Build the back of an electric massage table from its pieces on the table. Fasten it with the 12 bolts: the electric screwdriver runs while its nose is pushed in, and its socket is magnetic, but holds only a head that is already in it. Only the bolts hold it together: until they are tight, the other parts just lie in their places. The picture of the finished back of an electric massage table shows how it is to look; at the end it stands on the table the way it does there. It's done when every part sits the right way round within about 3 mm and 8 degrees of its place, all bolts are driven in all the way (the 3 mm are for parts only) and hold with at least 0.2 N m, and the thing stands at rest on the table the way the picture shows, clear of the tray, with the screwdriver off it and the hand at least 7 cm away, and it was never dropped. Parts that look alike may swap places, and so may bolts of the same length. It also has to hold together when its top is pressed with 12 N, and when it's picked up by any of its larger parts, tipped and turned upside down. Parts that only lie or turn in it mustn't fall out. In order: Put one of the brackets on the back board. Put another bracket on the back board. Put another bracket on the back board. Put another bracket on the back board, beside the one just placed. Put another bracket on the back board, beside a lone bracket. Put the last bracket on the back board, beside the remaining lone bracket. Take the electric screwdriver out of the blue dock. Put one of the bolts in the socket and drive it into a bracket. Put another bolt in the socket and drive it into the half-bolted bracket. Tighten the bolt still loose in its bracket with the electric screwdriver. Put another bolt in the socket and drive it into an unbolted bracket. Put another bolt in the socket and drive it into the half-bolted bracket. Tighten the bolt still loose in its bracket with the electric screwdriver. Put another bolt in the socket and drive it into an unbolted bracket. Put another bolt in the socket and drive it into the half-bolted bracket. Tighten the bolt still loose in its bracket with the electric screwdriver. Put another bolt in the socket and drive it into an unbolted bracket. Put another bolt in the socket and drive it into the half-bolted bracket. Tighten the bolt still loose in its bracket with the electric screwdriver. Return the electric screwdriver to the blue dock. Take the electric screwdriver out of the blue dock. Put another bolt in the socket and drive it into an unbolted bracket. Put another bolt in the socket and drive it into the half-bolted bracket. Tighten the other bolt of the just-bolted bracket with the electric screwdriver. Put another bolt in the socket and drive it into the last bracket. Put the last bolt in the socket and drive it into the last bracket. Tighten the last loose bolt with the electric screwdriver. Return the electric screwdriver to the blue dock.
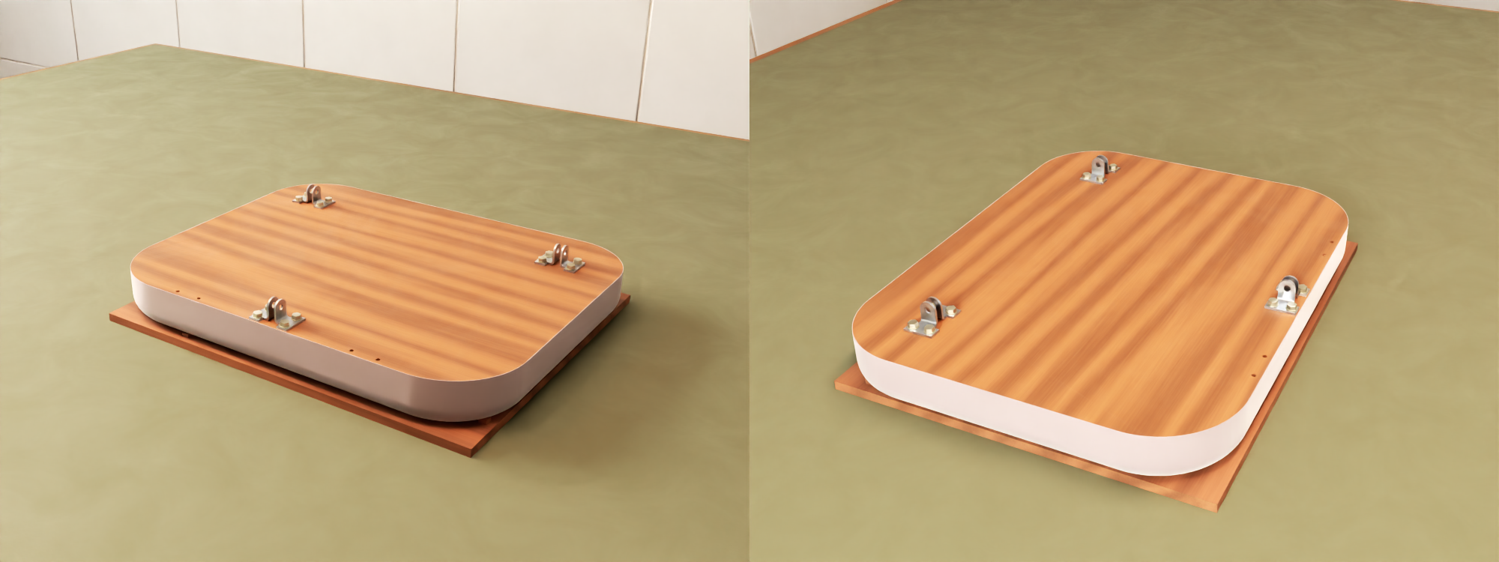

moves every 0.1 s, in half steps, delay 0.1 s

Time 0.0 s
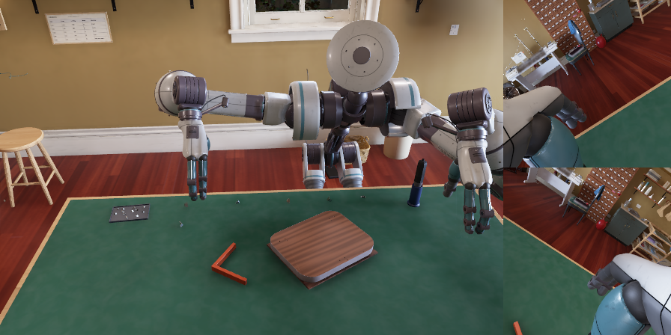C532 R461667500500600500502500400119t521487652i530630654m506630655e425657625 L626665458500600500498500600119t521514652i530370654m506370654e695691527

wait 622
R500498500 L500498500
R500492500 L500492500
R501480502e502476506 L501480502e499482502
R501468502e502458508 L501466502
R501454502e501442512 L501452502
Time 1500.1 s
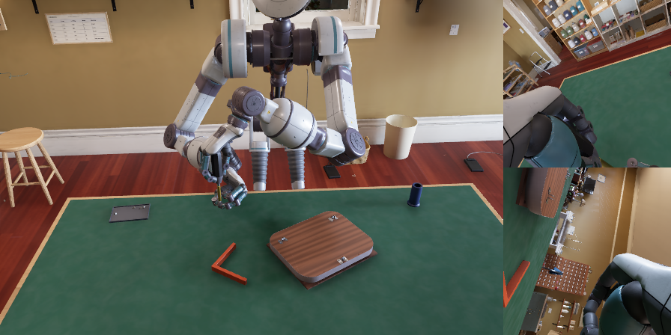C532 R469717533447518417579474444000t524550633i528563634m509556580e412731684 L469684534501600496582501558021t525462653i534422654m508419655e581691582

hold
hold
hold
hold
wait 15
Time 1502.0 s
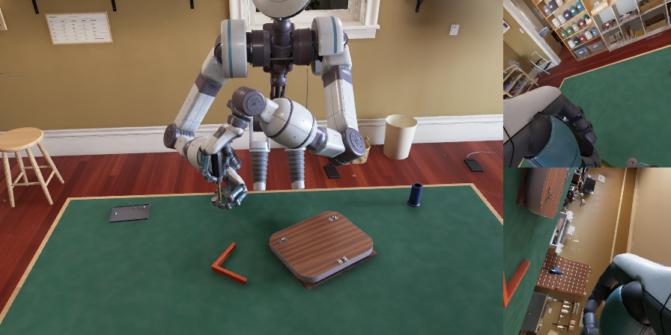C532 R469717533447518417579474444000t524550633i528563634m509556580e412731684 L469684534501600496582501558021t525462653i534422654m508419655e581691582

hold
hold
hold
hold
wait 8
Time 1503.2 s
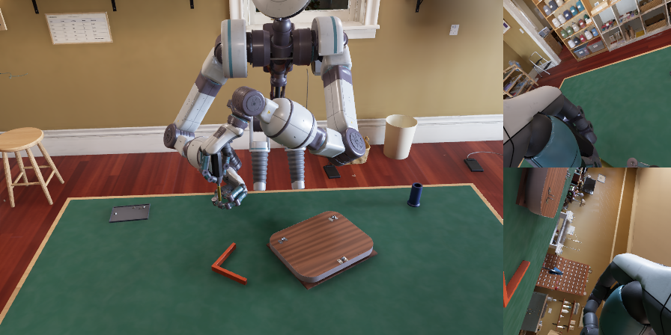C532 R469717533447518417579474444000t524550633i528563634m509556580e412731684 L469684534501600496582501558021t525462653i534422654m508419655e581691582

hold
hold
hold
hold
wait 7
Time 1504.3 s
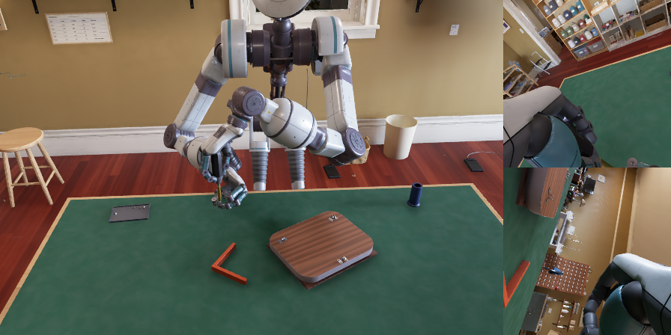C532 R469717533447518417579474444000t524550633i528563634m509556580e412731684 L469684534501600496582501558021t525462653i534422654m508419655e581691582

hold
hold
hold
hold
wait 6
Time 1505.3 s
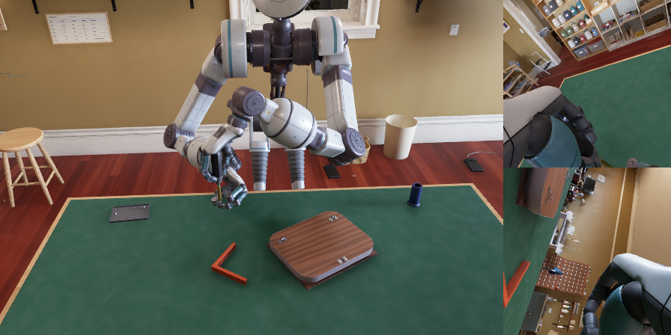C532 R469717533447518417579474444000t524550633i528563634m509556580e412731684 L469684534501600496582501558021t525462653i534422654m508419655e581691582

hold
hold
hold
hold
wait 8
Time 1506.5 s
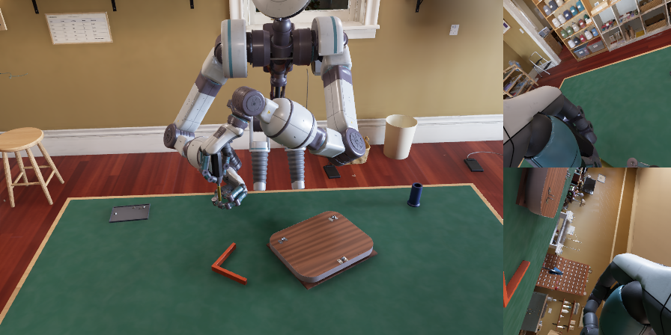C532 R469717533447518417579474444000t524550633i528563634m509556580e412731684 L469684534501600496582501558021t525462653i534422654m508419655e581691582

hold
hold
hold
hold
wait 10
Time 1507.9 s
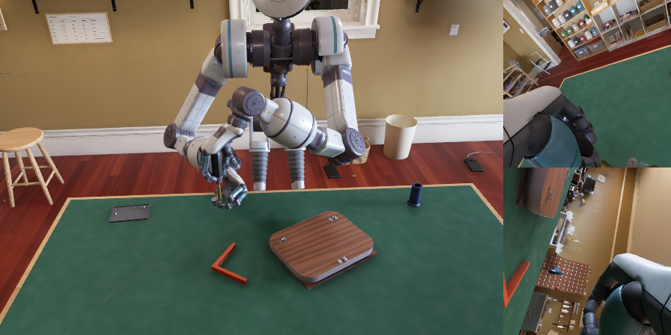C532 R469717533447518417579474444000t524550633i528563634m509556580e412731684 L469684534501600496582501558021t525462653i534422654m508419655e581691582

hold
hold
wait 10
Lt500474491
hold
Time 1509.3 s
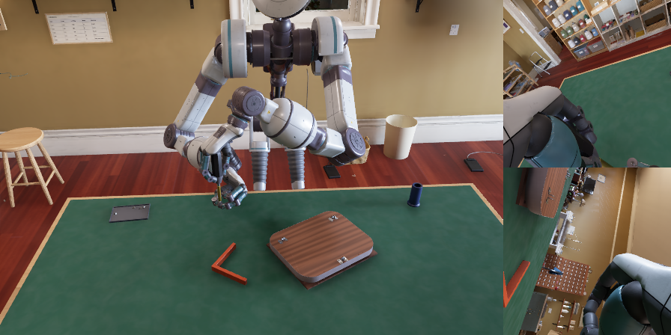C532 R469717533447518417579474444000t524550633i528563634m509556580e412731684 L469684534501600496582501558021t525462653i534422654m508419655e581691582

hold
hold
hold
hold
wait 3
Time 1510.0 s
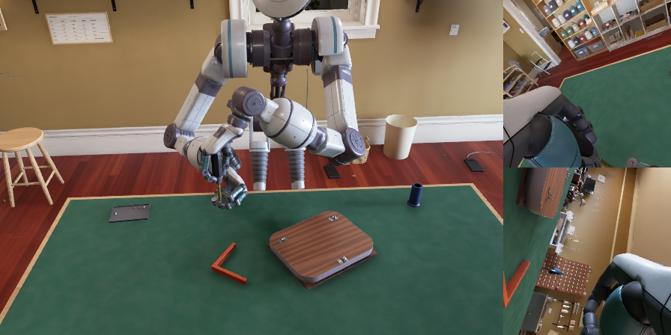C532 R469717533447518417579474444000t524550633i528563634m509556580e412731684 L469684534501600496582501558021t525462653i534422654m508419655e581691582

hold
hold
hold
hold
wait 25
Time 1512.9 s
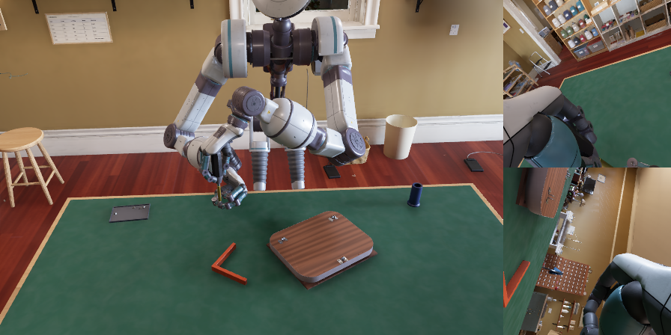C532 R469717533447518417579474444000t524550633i528563634m509556580e412731684 L469684534501600496582501558021t525462653i534422654m508419655e581691582

hold
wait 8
Lt501474491
hold
hold
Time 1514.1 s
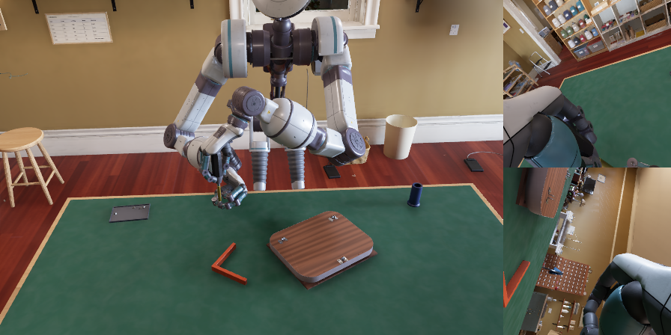C532 R469717533447518417579474444000t524550633i528563634m509556580e412731684 L469684534501600496582501558021t525462653i534422654m508419655e581691582

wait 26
Lt500474491
hold
hold
hold
hold
hold
hold
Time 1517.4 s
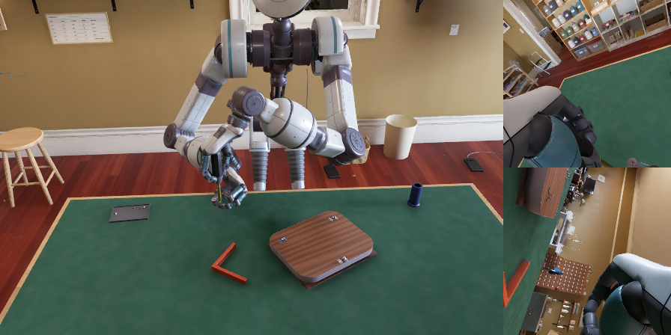C532 R469717533447518417579474444000t524550633i528563634m509556580e412731684 L469684534501600496582501558021t525462653i534422654m508419655e581691582

hold
hold
hold
hold
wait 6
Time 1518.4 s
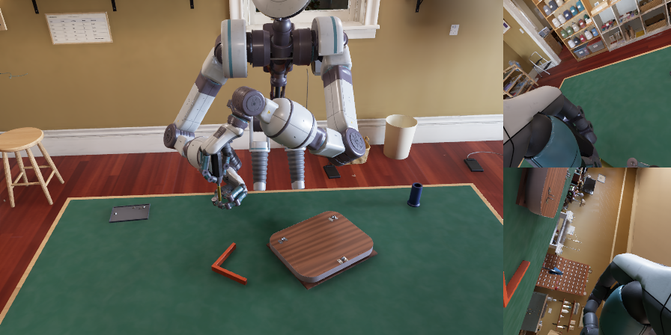C532 R469717533447518417579474444000t524550633i528563634m509556580e412731684 L469684534501600496582501558021t525462653i534422654m508419655e581691582

hold
hold
hold
hold
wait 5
